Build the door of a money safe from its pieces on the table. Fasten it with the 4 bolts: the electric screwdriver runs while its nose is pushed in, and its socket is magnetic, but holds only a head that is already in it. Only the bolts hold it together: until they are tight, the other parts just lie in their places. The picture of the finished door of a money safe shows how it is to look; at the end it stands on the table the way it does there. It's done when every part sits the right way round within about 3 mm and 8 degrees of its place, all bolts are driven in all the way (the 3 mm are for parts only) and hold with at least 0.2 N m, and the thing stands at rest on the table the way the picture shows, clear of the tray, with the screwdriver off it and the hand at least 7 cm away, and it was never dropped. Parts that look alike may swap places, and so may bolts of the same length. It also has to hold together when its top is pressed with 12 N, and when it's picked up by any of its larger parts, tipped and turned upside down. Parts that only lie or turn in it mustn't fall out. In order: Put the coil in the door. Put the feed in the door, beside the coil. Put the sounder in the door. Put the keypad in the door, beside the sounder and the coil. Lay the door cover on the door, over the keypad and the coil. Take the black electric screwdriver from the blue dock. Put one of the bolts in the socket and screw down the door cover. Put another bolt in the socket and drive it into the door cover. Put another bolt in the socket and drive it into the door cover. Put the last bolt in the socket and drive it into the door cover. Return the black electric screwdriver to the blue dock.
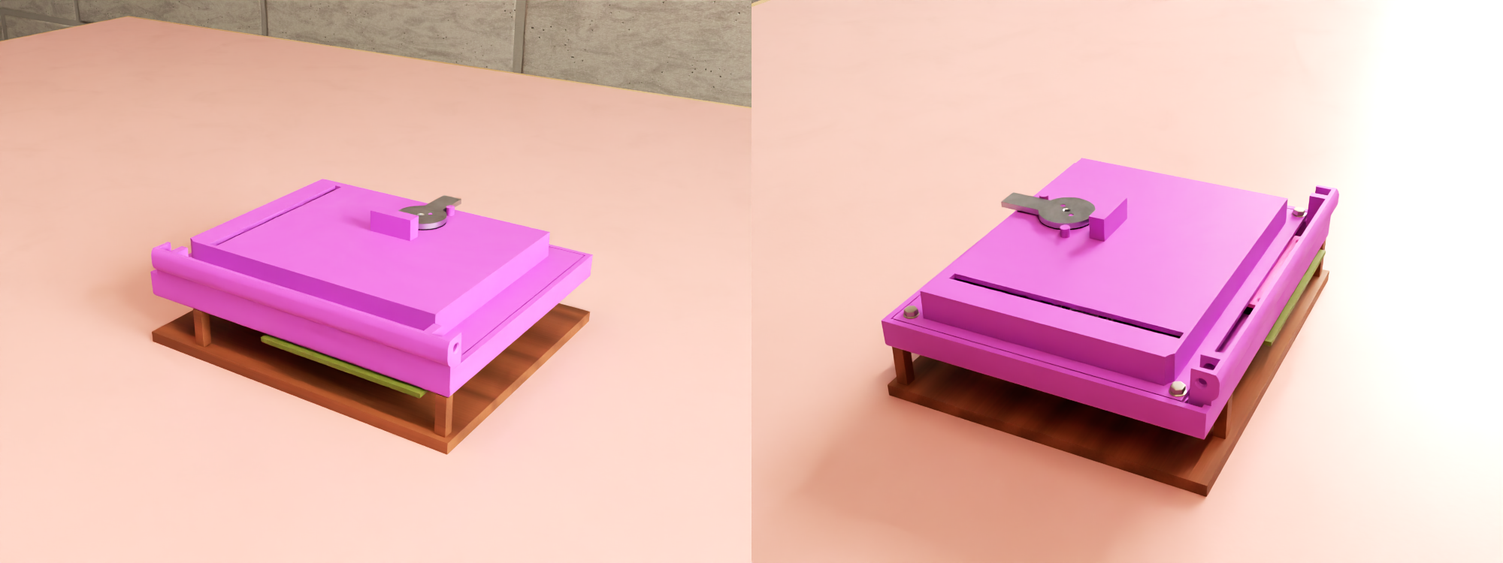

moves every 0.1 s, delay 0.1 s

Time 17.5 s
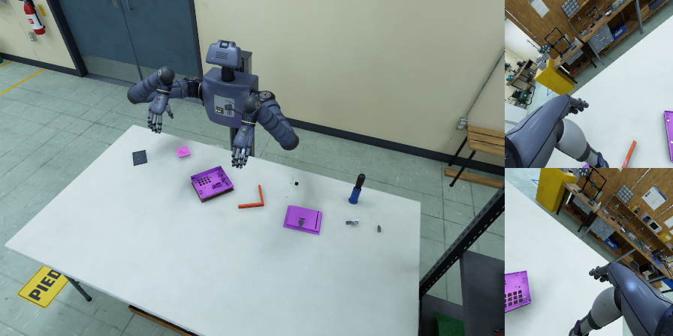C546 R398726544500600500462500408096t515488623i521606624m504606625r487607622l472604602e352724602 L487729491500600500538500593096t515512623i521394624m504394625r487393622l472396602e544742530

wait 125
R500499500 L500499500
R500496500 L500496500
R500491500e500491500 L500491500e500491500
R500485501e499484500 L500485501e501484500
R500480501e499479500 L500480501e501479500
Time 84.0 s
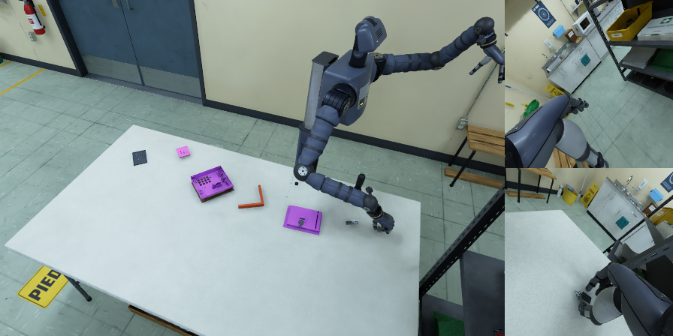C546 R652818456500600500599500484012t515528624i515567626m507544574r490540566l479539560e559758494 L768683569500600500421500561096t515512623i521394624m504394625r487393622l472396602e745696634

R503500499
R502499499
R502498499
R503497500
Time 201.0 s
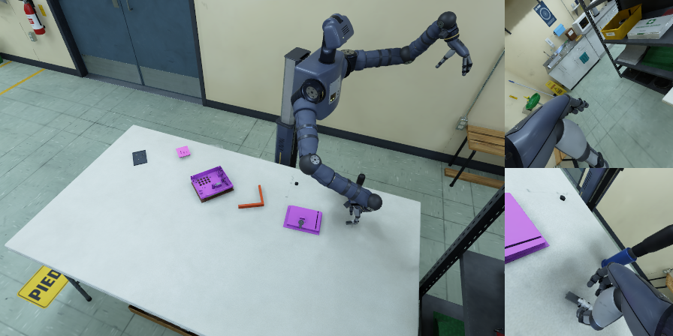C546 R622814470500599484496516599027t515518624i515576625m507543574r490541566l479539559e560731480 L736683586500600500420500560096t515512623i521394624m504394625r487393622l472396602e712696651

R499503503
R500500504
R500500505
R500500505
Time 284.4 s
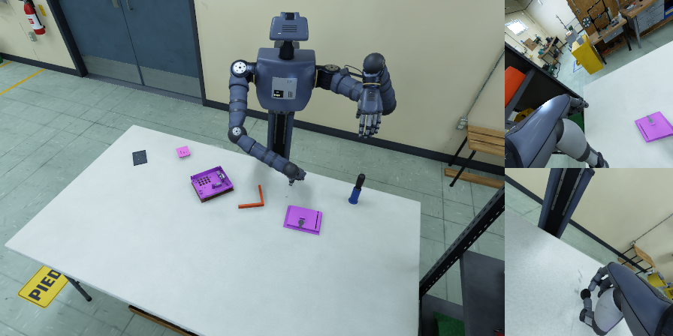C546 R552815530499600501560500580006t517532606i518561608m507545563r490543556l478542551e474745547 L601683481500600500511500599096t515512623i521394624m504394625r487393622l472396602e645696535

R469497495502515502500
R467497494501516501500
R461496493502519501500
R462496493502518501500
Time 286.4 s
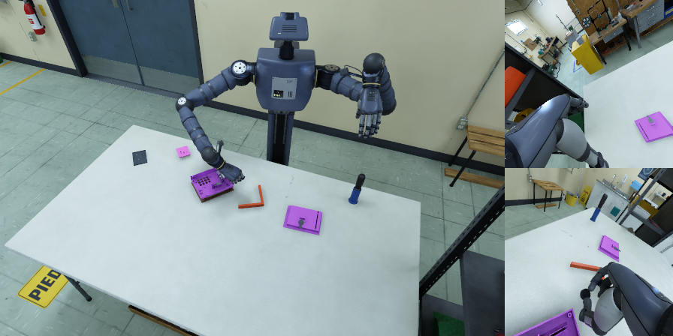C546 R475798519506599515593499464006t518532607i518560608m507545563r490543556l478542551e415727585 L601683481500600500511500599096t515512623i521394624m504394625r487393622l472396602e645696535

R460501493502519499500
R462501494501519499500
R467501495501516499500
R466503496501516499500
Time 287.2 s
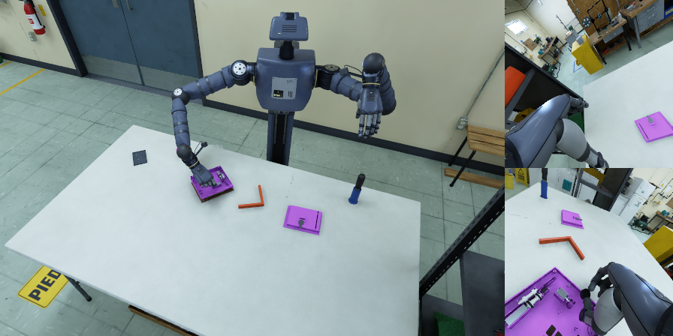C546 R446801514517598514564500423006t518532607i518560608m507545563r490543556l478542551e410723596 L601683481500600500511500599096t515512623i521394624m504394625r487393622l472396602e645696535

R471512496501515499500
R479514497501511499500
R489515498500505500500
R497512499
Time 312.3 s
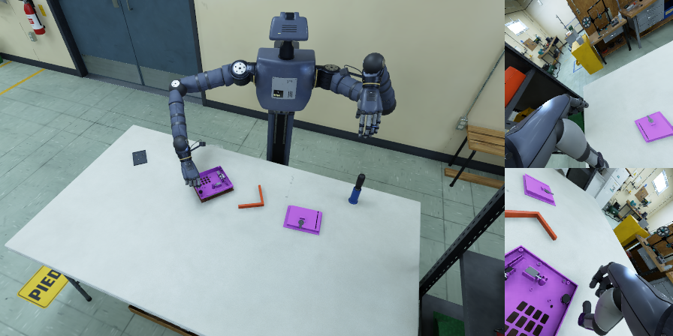C546 R429796510498600497545499411014t517527607i517568608m507543574r490540566l479539559e407716604 L601683481500600500511500599096t515512623i521394624m504394625r487393622l472396602e645696535

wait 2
Ri500501501
Rt501495507i499506509
Rt501483515i497520516
Rt501472517i498531514
Rt500468509i500526506
Rt498479501i501514500
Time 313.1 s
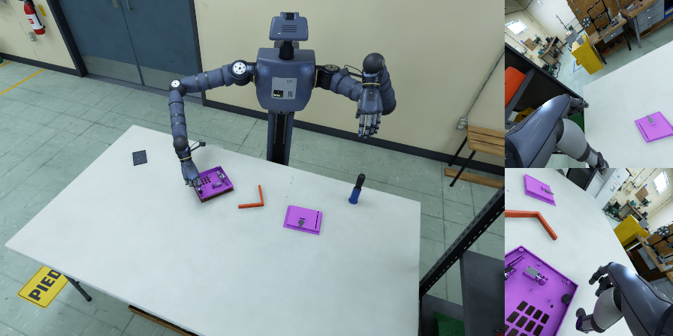C546 R429796511498600498545499411041t518510622i514590625m507543575r490540566l479539559e407716604 L601683481500600500511500599096t515512623i521394624m504394625r487393622l472396602e645696535

Rt497489498i501506499
Ri500503499
hold
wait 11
R500498500
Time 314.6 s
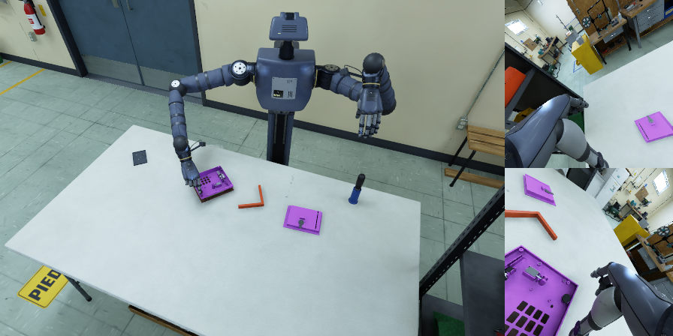C546 R429796511498600498545499411071t515487623i515604624m507543575r490540566l479539559e407716604 L601683481500600500511500599096t515512623i521394624m504394625r487393622l472396602e645696535

R500491501500499500500
R499485503500498500500
R493487513501493500500
R487493524501487500500
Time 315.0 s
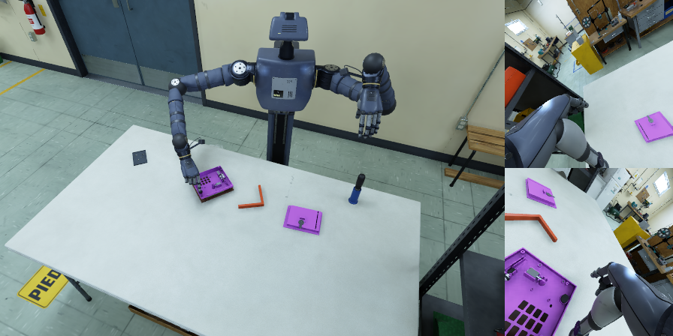C546 R428792513498600498550500413071t515487623i515604624m507543575r490540566l479539559e406713606 L601683481500600500511500599096t515512623i521394624m504394625r487393622l472396602e645696535

R484500528500484500500
R483504529500483500500
R483505531501482500500
R483505533501481500500t500503501i500497501
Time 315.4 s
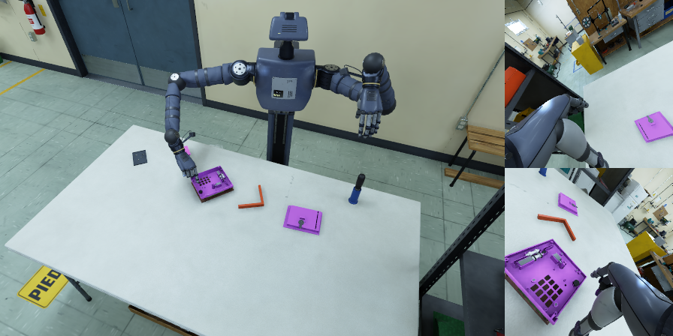C546 R422792524498600498567500426071t515487623i515604624m507543575r490540566l479539559e405711612 L601683482500600500511500599096t515512623i521394624m504394625r487393622l472396602e645696535

R484504532500482499500t500505501i500495501
R485504530500484500500t500504501i500495501
R485505532501482500500t500506501i500497500
R484505534501480500500t500505500i500501499
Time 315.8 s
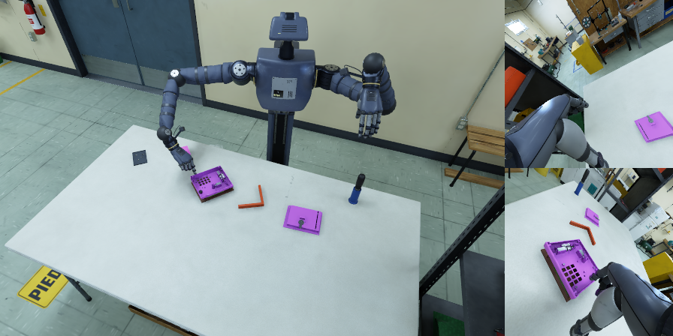C546 R415794538499600498584500446062t515492624i515595627m507543575r490540566l479539559e405708616 L601683481500600500511500599096t515512623i521394624m504394625r487393622l472396602e645696535

R485505532501482500500
R488505530501484500500i500504498
R488506533501483500500i500504498
R487506537501481500500i500505498
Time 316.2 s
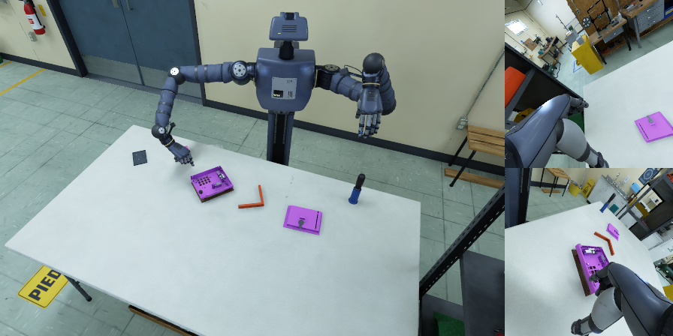C546 R409797555499600498597500474056t515497624i515593627m507543575r490540566l479539559e405706620 L601683481500600500511500599096t515512623i521394624m504394625r487393622l472396602e645696535

R489505536501482500500t500505501i500504499m500500499
R490504532501484500500t500510501i500499500m500500497r500500497l500501498
R490504534501483500500t500512502i500496501l501500497
R490504538501481500500t500509501i500496501m500500497r500500497l501500497
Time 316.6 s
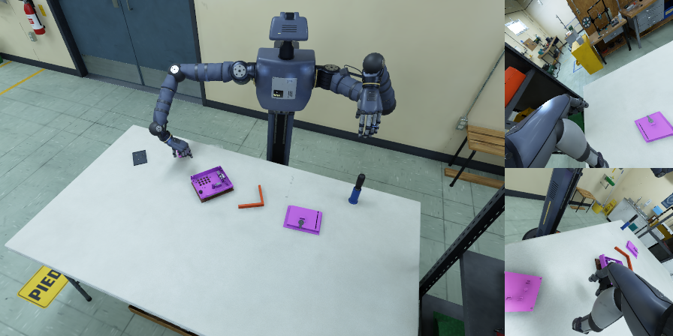C546 R404799570500600499600500501046t515506625i515590628m507543572r490540564l479539557e405703622 L601683481500600500511500599096t515512623i521394624m504394625r487393622l472396602e645696535

R491504537501481500500i500498500m500500497r500500497l501500497
R492503533501483500500i500499500m500500497r500500497
R492505531501484500500m500500497r500500497l500500498
R492509530501485499500t500487498i500509497m500500505r500499503l500500502
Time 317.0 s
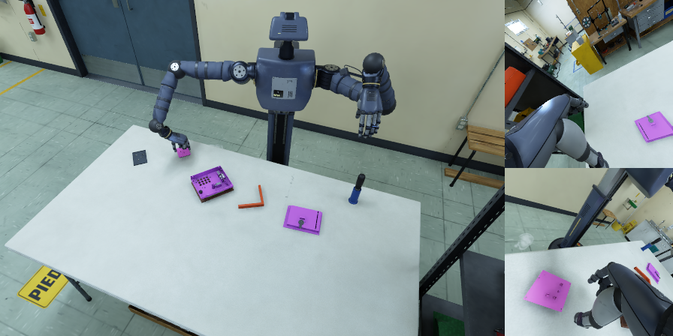C546 R401800584500600500597500524040t515510626i515588628m507543569r490540561l480539555e405701625 L601683481500600500511500599096t515512623i521394624m504394625r487393622l472396602e645696535

R495513521501490499500r500500504
R498516510500496500500
R500512503t500496500r500500502l500500502
Rr500500502
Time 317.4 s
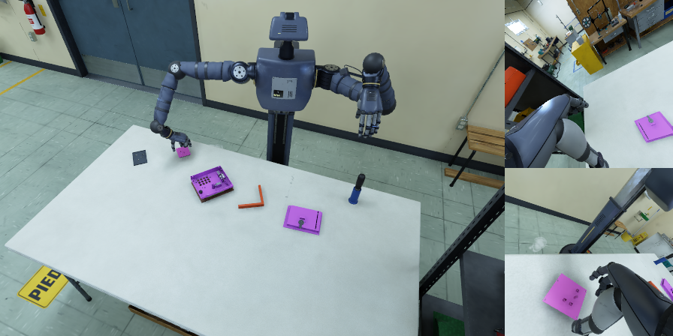C546 R399806591501600500593499536057t515498624i515596625m507543574r490540564l479539557e405702624 L601683481500600500511500599096t515512623i521394624m504394625r487393622l472396602e645696535

Rl500500502
hold
Rl500500501
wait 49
R500501501
R499505504500499500500
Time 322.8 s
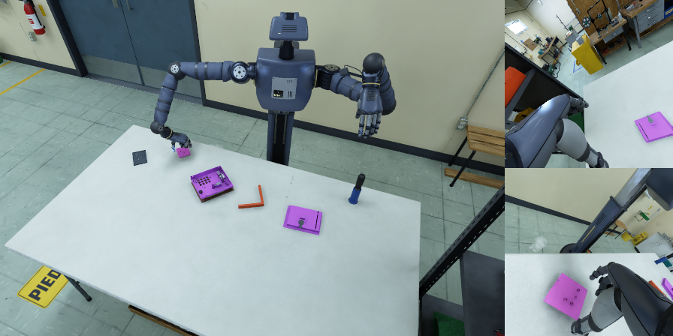C546 R399806591501600500593499536058t515497625i515596625m507543574r490540566l479539559e405702624 L601683481500600500511500599096t515512623i521394624m504394625r487393622l472396602e645696535

R498509507
R497513509
R498515509
R499514506
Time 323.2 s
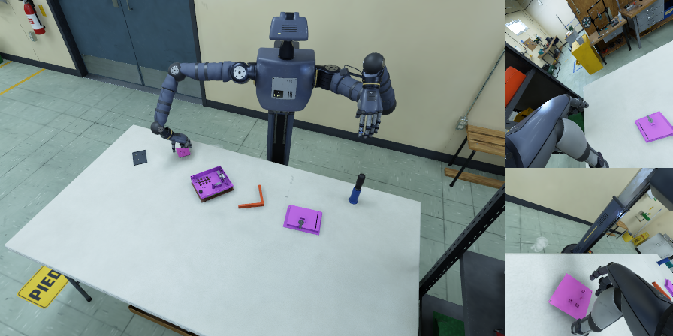C546 R398811595501600500593499537058t515497625i515596625m507543574r490540566l479539559e405705623 L601683481500600500511500599096t515512623i521394624m504394625r487393622l472396602e645696535

R500512504500499501500
R500511502
R500509501500500500500
R500505500
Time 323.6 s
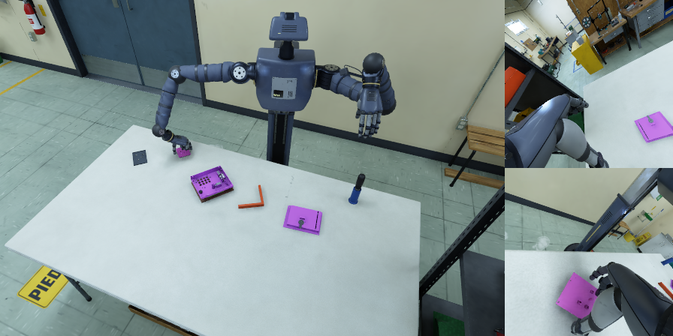C546 R398816596500600500593500538058t515497625i515596625m507543574r490540566l479539559e405707622 L601683481500600500511500599096t515512623i521394624m504394625r487393622l472396602e645696535

hold
hold
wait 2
Rt500504500i500493500
hold
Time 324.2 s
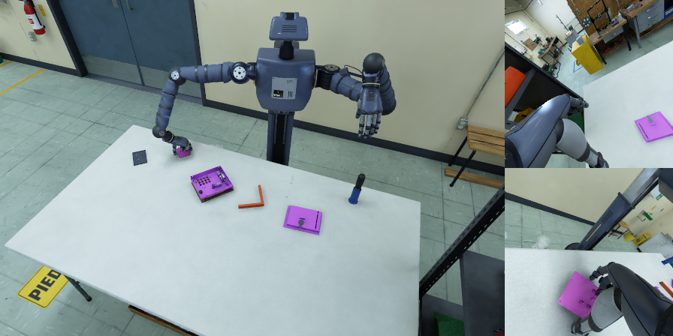C546 R398817596500600500593500538058t515497625i515596625m507543574r490540566l479539559e405708621 L601683481500600500511500599096t515512623i521394624m504394625r487393622l472396602e645696535

Rt500504500i500494500
Rt500504500i500494500
Rt500504500i500494501
Ri500494500
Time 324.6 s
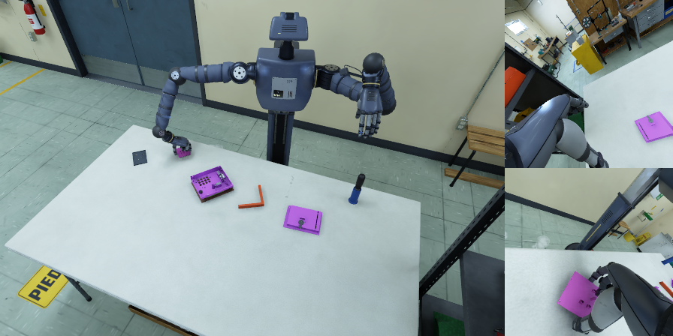C546 R398817596500600500593500538049t515502625i515588625m507543574r490540566l479539559e405708621 L601683481500600500511500599096t515512623i521394624m504394625r487393622l472396602e645696535

Rt500502500i500496500
Rt500506500i500492500m500500498r500501498l500500498
Rt500508500m500500497r500500497
Rt500509500i500492500m500500497r500500497l501500497
Rm500500497r500500497
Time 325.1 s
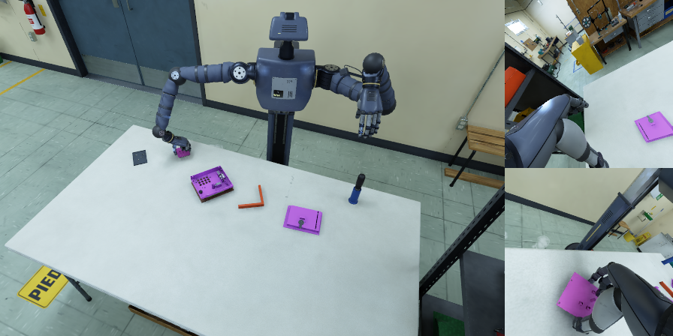C546 R398817596500600500593500538046t515503624i515585625m507543572r490540564l479539557e405708621 L601683481500600500511500599096t515512623i521394624m504394625r487393622l472396602e645696535

Rm500500497r500500497l501500498
Ri501491500m500500497r500500497l500500498
Rm500500497r500500497l500500498
Rm500500497l500501498
Rm500500497r500501498
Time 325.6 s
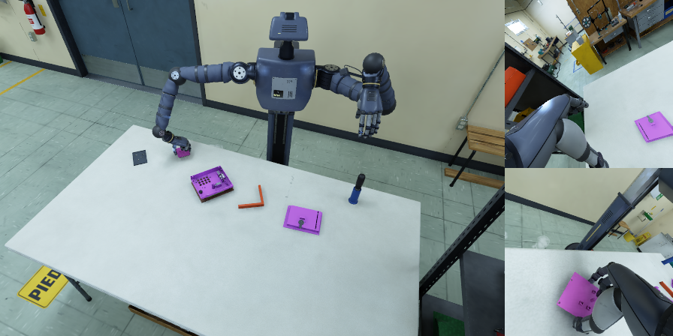C546 R398817596500600500593500538046t515503624i515585626m507544568r490540560l479539554e405708621 L601683481500600500511500599096t515512623i521394624m504394625r487393622l472396602e645696535

Rl500501499
Ri500492500m500501498l500501499
Rr499501499
Rl500501499
Rr500501499
Rr500501499
hold
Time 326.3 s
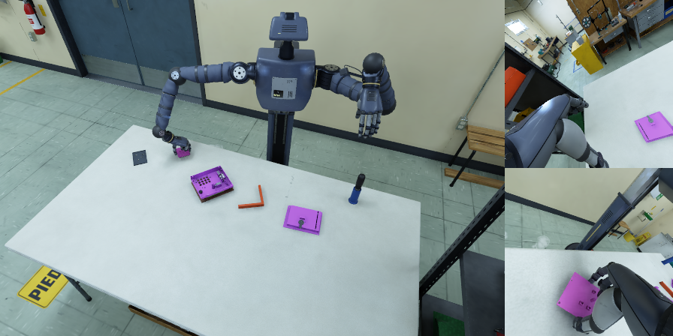C546 R398817596500600500593500538046t515503624i515585626m507545564r490542557l479541552e405708621 L601683481500600500511500599096t515512623i521394624m504394625r487393622l472396602e645696535

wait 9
Rt499509501
hold
hold
hold
Rt501509500
hold
hold
Rt500508500
hold
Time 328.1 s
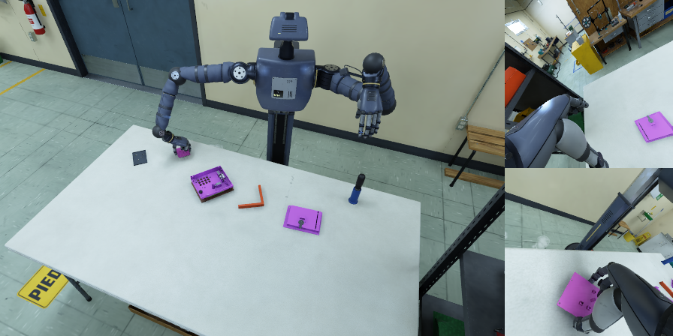C546 R398817596500600500593500538046t515503625i515585626m507545564r490542557l479541552e405708621 L601683481500600500511500599096t515512623i521394624m504394625r487393622l472396602e645696535

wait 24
Rt501509501
hold
hold
hold
hold
hold
hold
hold
hold
hold
hold
hold
hold
hold
hold
Rt500509500
hold
hold
hold
hold
hold
R500495500
R500486500t501508500
R500478498500502500500
R501473495501505500500
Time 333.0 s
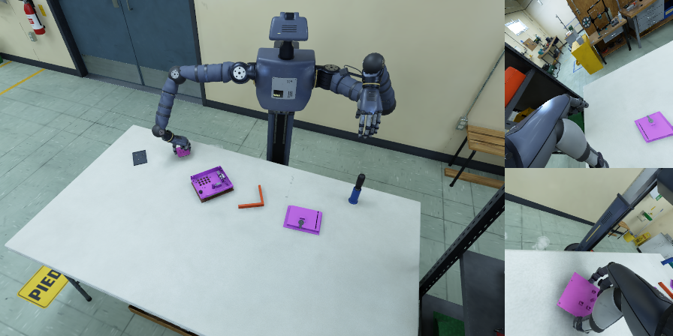C546 R398815596500600500593500538046t515504625i515585626m507545564r490542557l479541552e405706622 L601683481500600500511500599096t515512623i521394624m504394625r487393622l472396602e645696535

R502476490501509501500t500509500
R502487485501515501500
R502495482501519500500
R502498481501519500500
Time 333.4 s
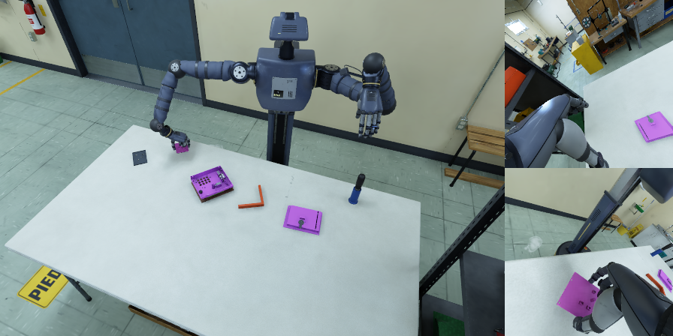C546 R399805591499600502598500520046t515504624i515586626m507545564r490542557l479541552e405701625 L601683482500600500511500599096t515512623i521394624m504394625r487393622l472396602e645696535

R503499481501519501500
R503499481501519501500
R503498481501519500500
R503497482501519500500
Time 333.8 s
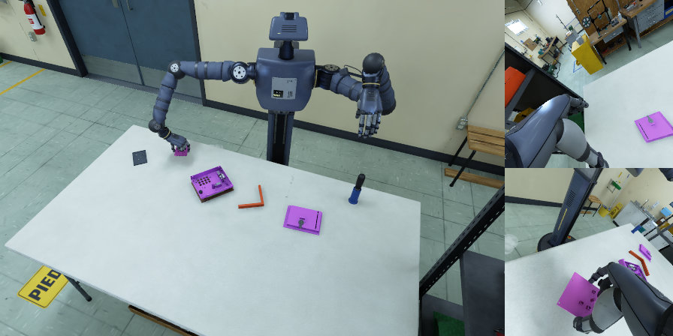C546 R400805583499600504600501491046t515504624i515586626m507545564r490542557l479541552e405701624 L601683481500600500511500599096t515512623i521394624m504394625r487393622l472396602e645696535

R504497482502519500500
R504498482502520500500
R505499482501520500500
R504498483500519500500
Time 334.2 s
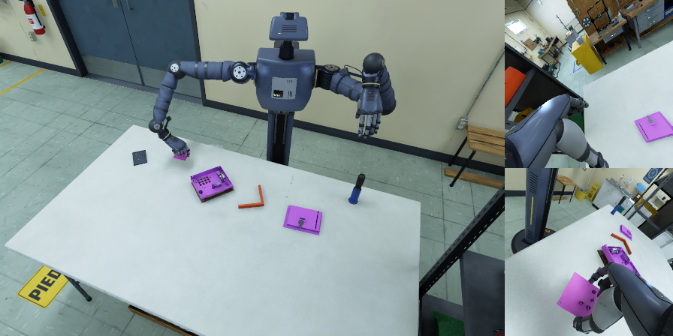C546 R401804574501600507593501462046t515504624i515586626m507545564r490542557l479541552e405701624 L601683481500600500511500599096t515512623i521394624m504394625r487393622l472396602e645696535

R504498483500519499500
R505498483501519499500
R505498484501519499500
R505497485500519499500
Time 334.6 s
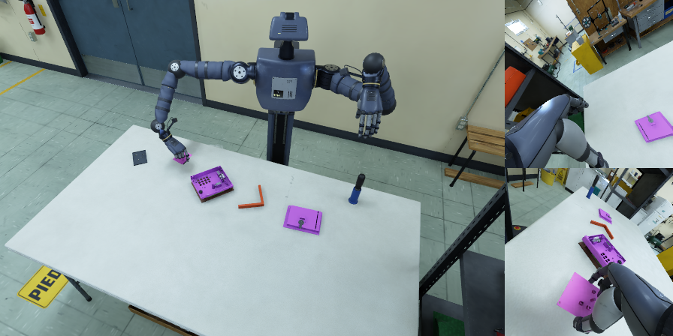C546 R403803568504600507580501440046t515504624i515586626m507545564r490542557l479541552e405700625 L601683481500600500511500599096t515512623i521394624m504394625r487393622l472396602e645696535

R505496485500519499500e501497507
R507496485500519499500
R508495485500520499500
R507494486500520499500
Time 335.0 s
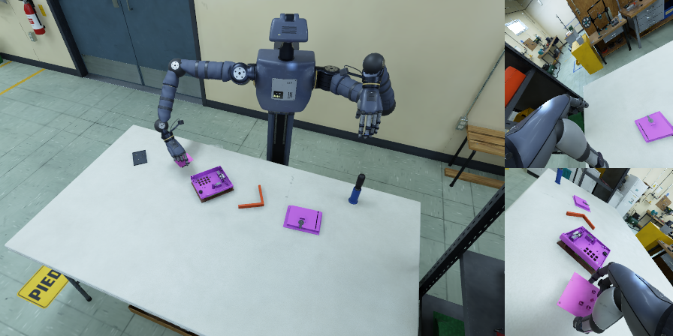C546 R406802561508599506560500420046t515504624i515586626m507545564r490542557l479541552e405699627 L601683482500600500511500599096t515512623i521394624m504394625r487393622l472396602e644697535

R508494487500519499500
R509494487499519499500
R509495487498519499500
R510496488499519499500
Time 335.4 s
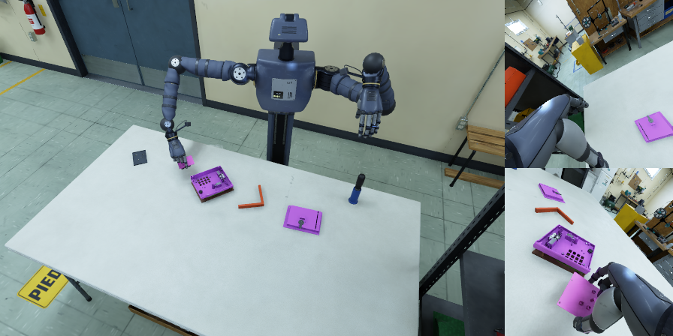C546 R409800555511599503533499406046t515504624i515586626m507545564r490542557l479541552e406696628 L601683481500600500511500599096t515512623i521394624m504394625r487393622l472396602e644697535

R511496489499519498500
R510497490499518499500
R509498490499517500500
R508499491498514499500
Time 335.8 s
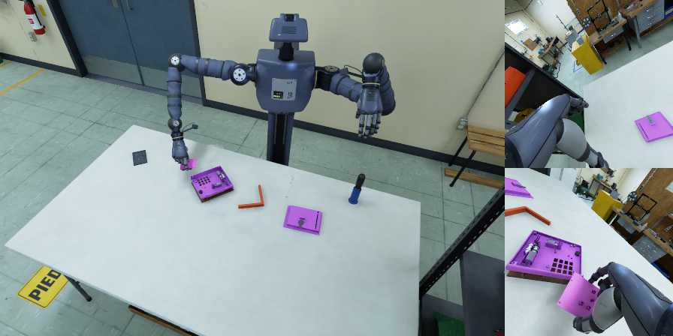C546 R413798549513599498505497400046t515504624i515586626m507545564r490542557l479541552e406693627 L601683481500600500511500599096t515512623i521394624m504394625r487393622l472396602e644697535

R508499493498512499500e499494489
R508499493498511500500
R510500493498514500500
R512500491498517499500
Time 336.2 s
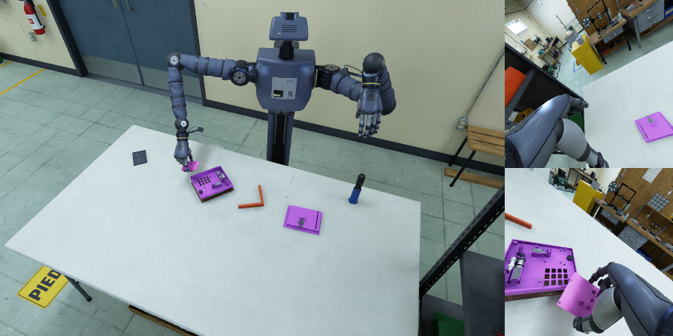C546 R417798545513599492482494402046t515504624i515586626m507545564r490542557l479541552e405690621 L601683481500600500511500599096t515512623i521394624m504394625r487393622l472396602e645696535

R512500490498519500500
R513500490498519500500e498513494
R514500491498519500500
R514501491498519501500
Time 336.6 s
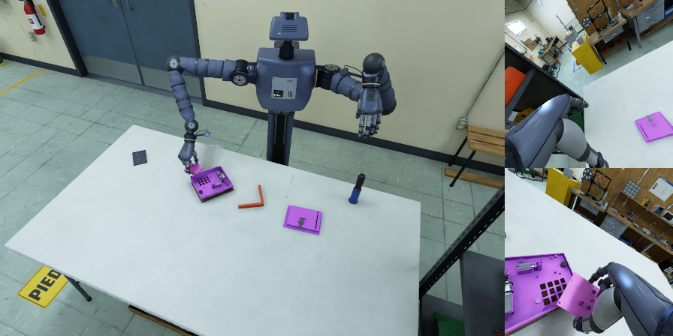C546 R422798541511598486459492409046t515504624i515586626m507545564r490542557l479541552e405692619 L601683481500600500511500599096t515512623i521394624m504394625r487393622l472396602e645696535

R514500491498519501500
R513499492498519501500
R514500492498519501500
R515500493498520501500
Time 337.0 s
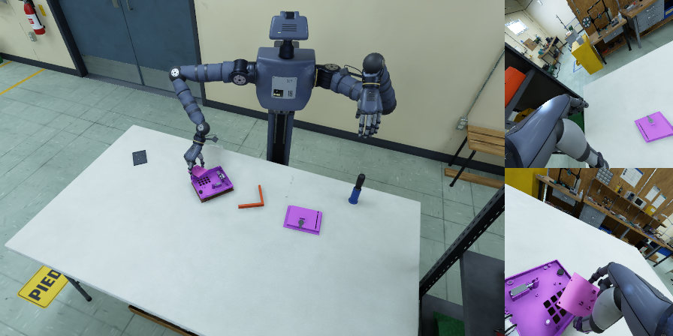C546 R428798537505598480432489428046t515504624i515586626m507545564r490542557l479541552e406717624 L601683481500600500511500599096t515512623i521394624m504394625r487393622l472396602e645696535

R515500492497520502500
R514502492498518502500
R511508494499513501500
R506514496499507501500
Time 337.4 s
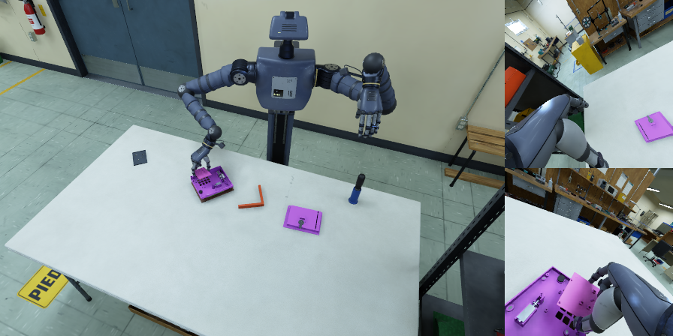C546 R434798533497597477415486450046t515504624i515586626m507545564r490542557l479541552e415740623 L601683481500600500511500599096t515512623i521394624m504394625r487393622l472396602e645696535

R502511498499503501500
hold
R500500501
R500500501500500500500e497498498
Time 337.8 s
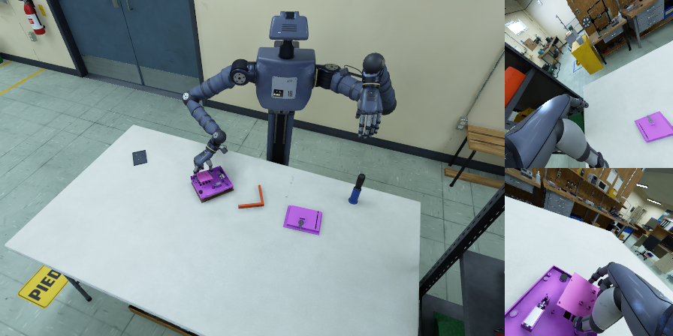C546 R435802532495597477413485454046t515504624i515586626m507545564r490542557l479541552e417744623 L601683481500600500511500599096t515512623i521394624m504394625r487393622l472396602e645696535

R500500500
hold
hold
hold
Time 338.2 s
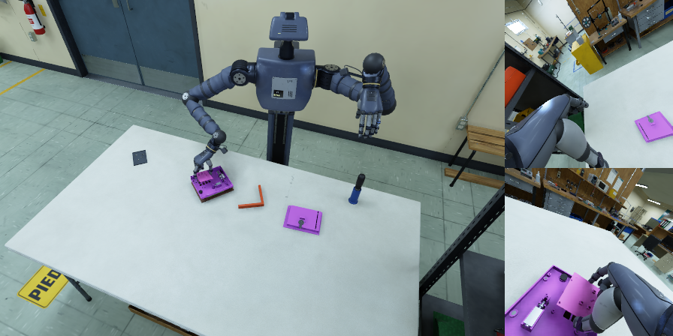C546 R435802532495597477413484454046t515504624i515586626m507545564r490542557l479541552e416743622 L601683481500600500511500599096t515512623i521394624m504394625r487393622l472396602e645696535

hold
hold
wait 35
R501504500499500500500
R501510501498500500500
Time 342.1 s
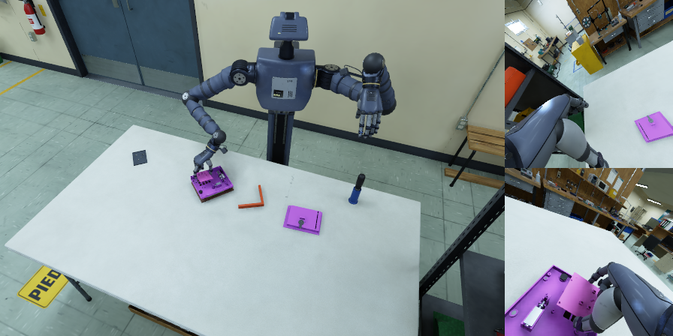C546 R435803532495597476413484454046t515504624i515586626m507545564r490542557l479541552e416744622 L601683481500600500511500599096t515512623i521394624m504394625r487393622l472396602e645696535

R501512501
R501510501
R501506500
R500504500
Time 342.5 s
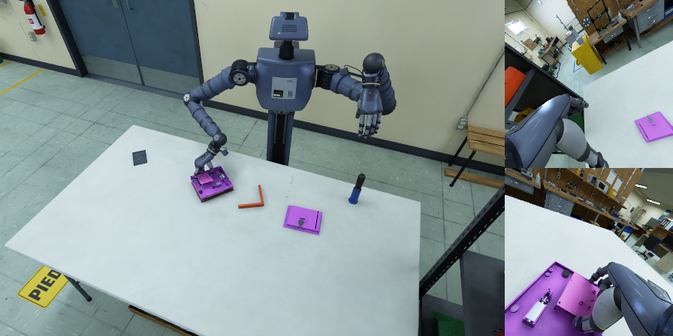C546 R436807533495597475413484454046t515504624i515586626m507545564r490542557l479541552e418745623 L601683481500600500511500599096t515512623i521394624m504394625r487393622l472396602e645696535

R500503500
R500503501
hold
R500500502
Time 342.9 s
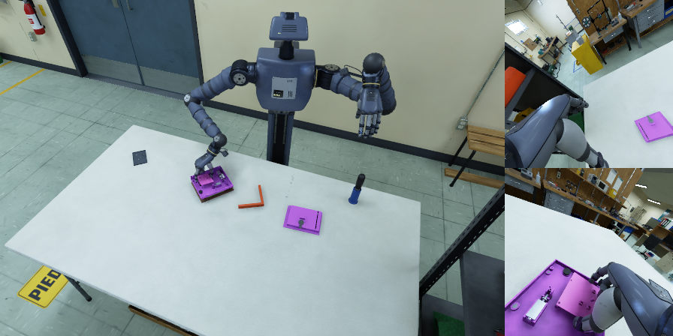C546 R436808533495597475413484454046t515504624i515586626m507545564r490542557l479541552e418746623 L601683481500600500511500599096t515512623i521394624m504394625r487393622l472396602e645696535

hold
R501500502
R501500502
R501501503501500499500
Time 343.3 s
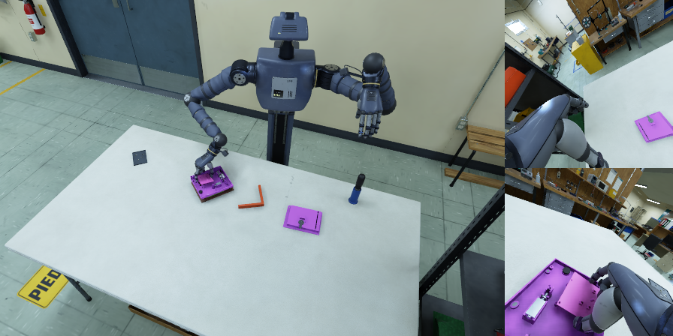C546 R436808533495597475413484454046t515504624i515586626m507545564r490542557l479541552e418746624 L601683481500600500511500599096t515512623i521394624m504394625r487393622l472396602e645696535

R500501502502500497500
R500502500503500496500t500507501
R499502499503500495500
R499501499503500495500
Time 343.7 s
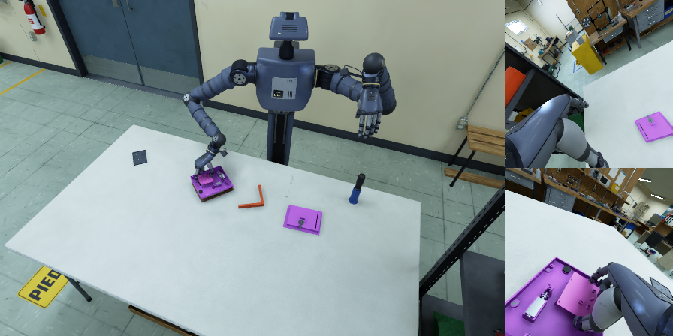C546 R436809534499598478412489454045t515505625i515586626m507545564r490542557l479541552e418745623 L601683481500600500511500599096t515512623i521394624m504394625r487393622l472396602e645696535

R498501500503500496500t500507500
R497502499504501496500
R498501499503502497500
R499500499503502500500t499507500i501490500
